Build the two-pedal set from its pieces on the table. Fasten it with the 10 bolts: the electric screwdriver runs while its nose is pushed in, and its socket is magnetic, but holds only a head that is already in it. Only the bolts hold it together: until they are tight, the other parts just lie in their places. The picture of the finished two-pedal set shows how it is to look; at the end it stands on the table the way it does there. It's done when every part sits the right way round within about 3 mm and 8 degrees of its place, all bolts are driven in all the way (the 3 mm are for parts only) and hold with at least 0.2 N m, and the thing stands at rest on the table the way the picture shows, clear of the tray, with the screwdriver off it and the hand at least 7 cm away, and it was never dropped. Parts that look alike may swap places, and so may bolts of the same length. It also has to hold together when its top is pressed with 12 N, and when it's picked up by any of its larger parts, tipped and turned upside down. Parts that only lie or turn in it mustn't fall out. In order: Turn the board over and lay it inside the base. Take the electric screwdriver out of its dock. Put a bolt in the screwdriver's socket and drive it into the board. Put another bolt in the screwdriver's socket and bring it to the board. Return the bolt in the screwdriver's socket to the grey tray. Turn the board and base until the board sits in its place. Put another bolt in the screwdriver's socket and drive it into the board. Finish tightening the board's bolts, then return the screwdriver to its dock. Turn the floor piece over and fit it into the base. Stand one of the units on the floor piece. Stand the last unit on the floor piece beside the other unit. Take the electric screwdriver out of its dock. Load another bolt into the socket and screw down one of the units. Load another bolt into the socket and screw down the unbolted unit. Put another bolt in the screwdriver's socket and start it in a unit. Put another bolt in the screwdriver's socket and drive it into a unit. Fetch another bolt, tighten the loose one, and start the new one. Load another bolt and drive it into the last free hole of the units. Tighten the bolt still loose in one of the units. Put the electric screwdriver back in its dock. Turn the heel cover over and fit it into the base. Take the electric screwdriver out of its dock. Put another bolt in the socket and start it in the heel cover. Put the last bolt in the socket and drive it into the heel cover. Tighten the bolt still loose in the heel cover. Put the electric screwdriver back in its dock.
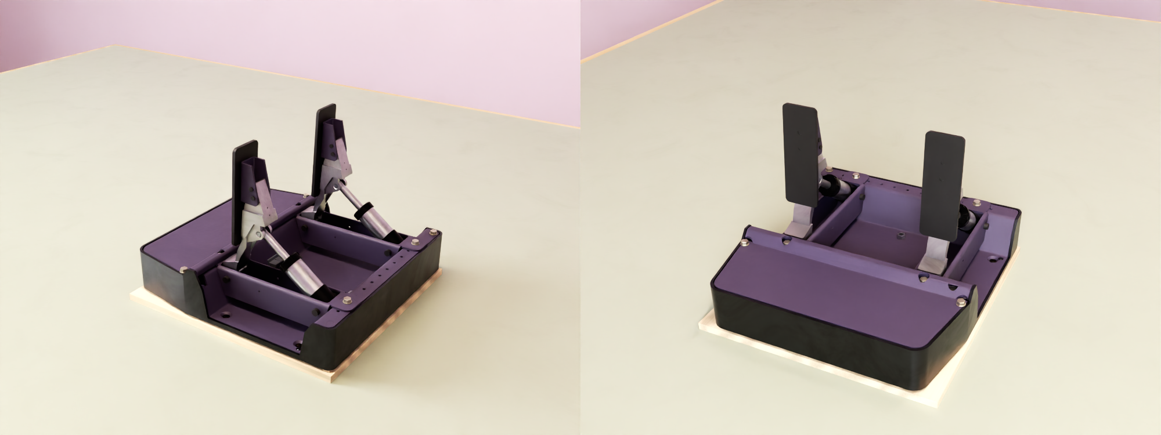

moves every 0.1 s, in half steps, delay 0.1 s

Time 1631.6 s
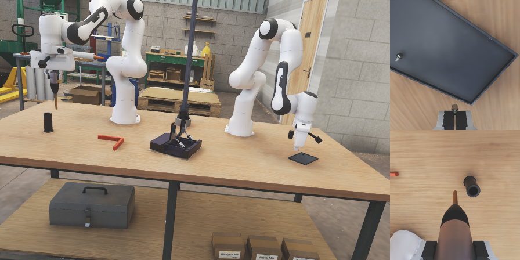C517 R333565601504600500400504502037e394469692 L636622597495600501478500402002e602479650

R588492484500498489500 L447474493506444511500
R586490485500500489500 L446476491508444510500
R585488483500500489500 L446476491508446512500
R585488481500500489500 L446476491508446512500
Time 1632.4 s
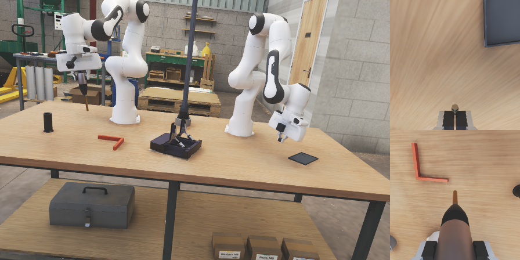C517 R367561595517599499402517502037e398471701 L615613594479598501554513417002e590473658

R586492485499498490500 L447478495515446512500
R586490487499498490500 L447480495517446511500
R587490489500500489500 L446480491517448511500
R587488489500500489500 L446482491517448511500
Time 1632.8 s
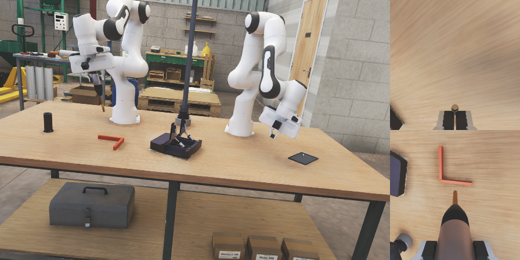C517 R388560592525597500403525502037e398471703 L602608593470595501584527453002e585471662

R585488489499500490500 L446480491518448511500
R585488489499500490500 L446480491520448510500
R587490489498500488500 L445478489520448510500
R590490490500500487500 L444480492523450511500
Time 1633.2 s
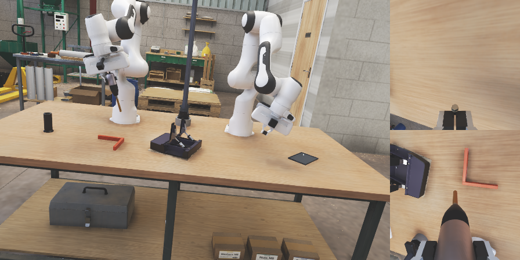C517 R404558590530595499405530502037e398472704 L592604591464593501593536488002e582470666

R588490493500500489500 L445480494523450511500
R586488491499500490500 L446480496523450511500
R585488489499500490500 L446480498525450510500
R585490489499500490500 L445480494527450510500
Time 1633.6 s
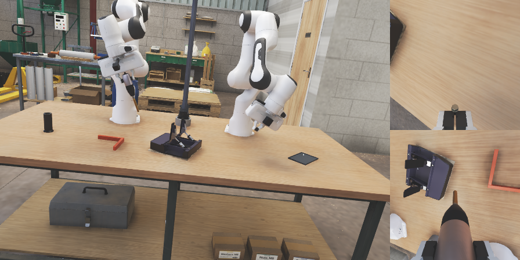C517 R425556588538592499408538502037e397471703 L578599590455589501584541536002e579470669

R588492491499498490500 L444480492527452512500
R586492491500500489500 L446480491527452512500
R586492491500500489500 L446482491529452511500
R586492491498500488500 L447482493529454511500
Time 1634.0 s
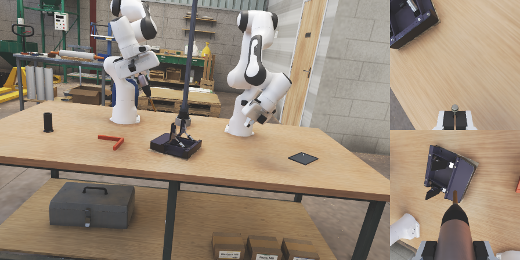C517 R443554586544590499410544502037e398470698 L567595588448585501560535571002e577469671

R589492494498500488500 L449482492531454510500
R589492494499500490500 L448480491531454510500
R587492493499500490500 L448480491534456512500
R587492493499500490500 L451482492531460510500
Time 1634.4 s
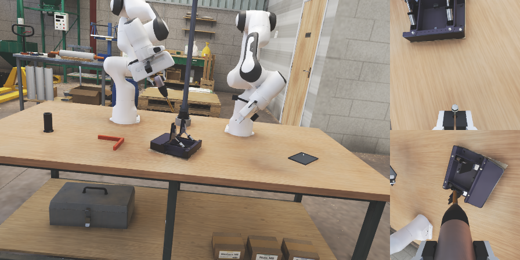C517 R462553586550586499414550501037e399469693 L555591586441581502528519594002e575469672

R587492493499500490500 L455484492526464508500
R587492495498500488500 L466488495519474506500
R588492497500500487500 L480492496513484506500
R588494497500500489500 L491498499508492504500
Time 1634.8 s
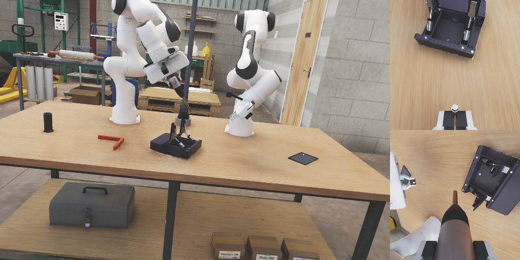C517 R478552585556583499417556501037e402469686 L547588585437578501506503600002e574469672

R588494497499500490500
R589496499499500490500 L500500500
R588498497499500490500
R582500499499500490500
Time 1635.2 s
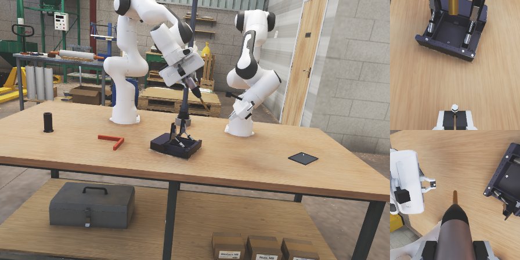C517 R500551585562579499421562501037e407469678 L546588584436577502502500600002e574469672

R574502500499502490500
R556502502
R536502500499500496500
R518498498499500496500
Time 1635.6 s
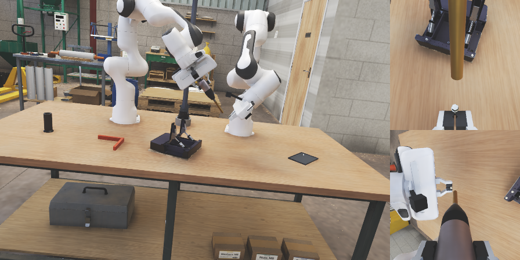C517 R514552585565576498424565501037e412471670 L546588584436577502502500600002e574469672

hold
hold
R500498500
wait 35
R502500499
R504502499
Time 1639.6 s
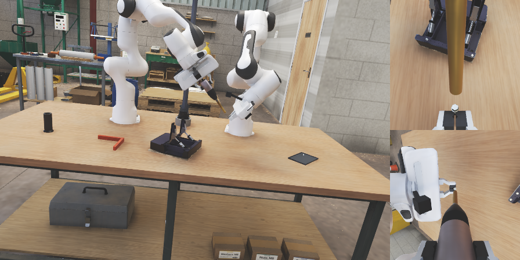C517 R515552585566575498425566501037e413471669 L546588584436577502502500600002e574469672

R508506499
R511508500
R509508501
R506506500
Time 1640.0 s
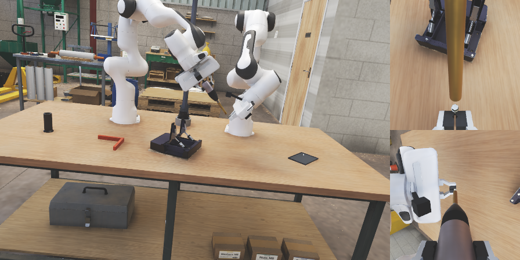C517 R517553585566575498425566501037e414471668 L546588584436577502502500600002e574469672

R506504500 L500498500
R504504501
hold
hold
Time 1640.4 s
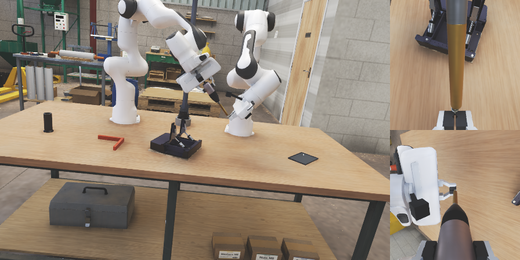C517 R518555585566575498425566501037e415472666 L546587584436577502502500600002e574469672

hold
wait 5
R502498499
hold
R502500499
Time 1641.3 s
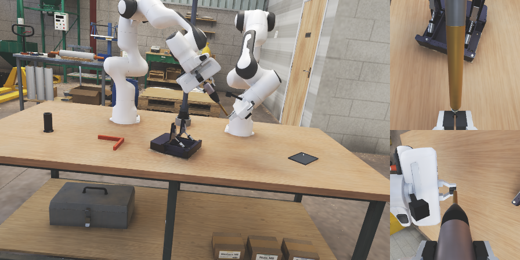C517 R518555585566575498425566501037e415472666 L546587584436577502502500600002e574469672

R502502499
hold
R502500499
R502500499
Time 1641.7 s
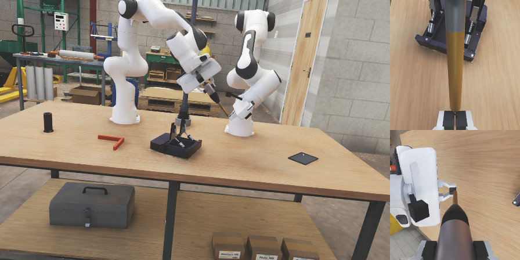C517 R519556585566575498425566501037e415472666 L546587584436577502502500600002e574469672

R502502499
R504504501
R506506500
R508508499
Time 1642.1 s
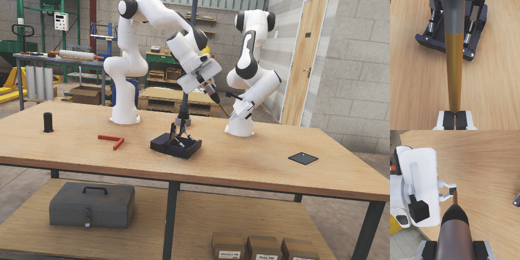C517 R519556585566575498425566501037e416472665 L546588584436577502502500600002e574469672

R509508501
R507508502
R507506502
hold
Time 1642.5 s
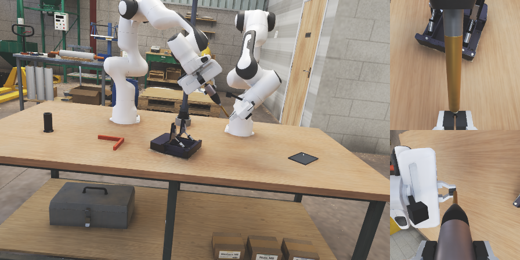C517 R520557585566575498425566501037e416473664 L547588584436577502502500600002e574469672

R507504502
R507504502
hold
R504504501
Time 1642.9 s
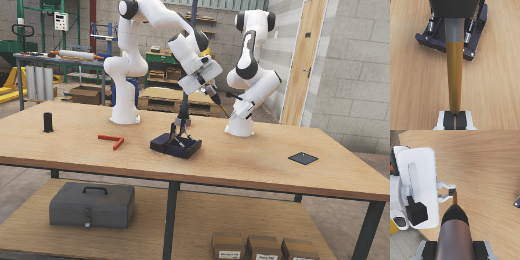C517 R520557585566575498425566501037e417473664 L547588584436577502502500600002e574469672

hold
R504502501
R503500501
R501498502
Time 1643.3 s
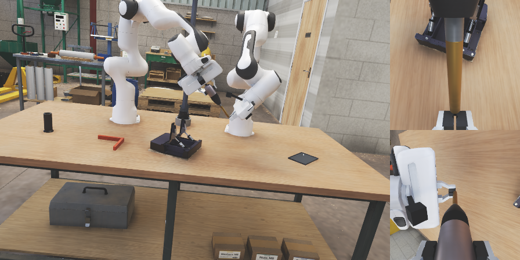C517 R520557585566575498425566501037e417473664 L547588584436577502502500600003e574469672

R499498503
R501498502
hold
L498498501
hold
